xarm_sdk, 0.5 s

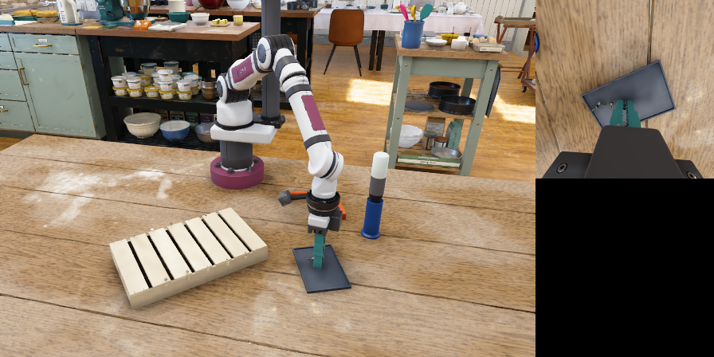R 375 305 775, 0 0 -100, 99 -13 0, 6. Camera 1113 360 1376, -86 -20 -47, -23 97 0
arm.set_servo_cartesian([374.7, 304.8, 775.1, -179.9, 0.1, 82.8])
arm.set_gripper_position(65)

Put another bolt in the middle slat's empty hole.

arm.set_servo_cartesian([402.7, 308.5, 788.4, -179.8, 0.1, 82.8])
arm.set_gripper_position(2)
